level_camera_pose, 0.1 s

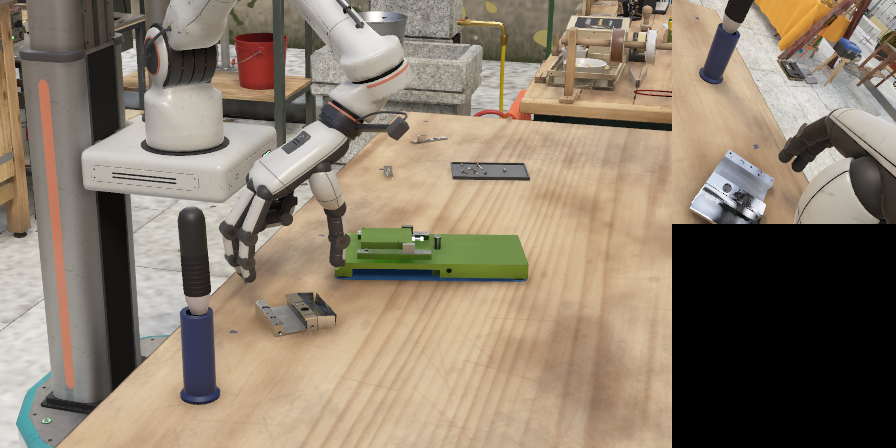R -61 583 1456, 0 100 0, -94 0 -35, 112, tips 22 0 177, 34 133 178, 9 133 178, -14 57 94, -30 56 85. Base. Camera 1415, 0 34 94, 100 0 0
R485646614500600500406500465112t500500500i500500500m500500500r500500500l500500500 B500500500

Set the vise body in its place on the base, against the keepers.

R485646613500600500406500465112i500501500r500500501
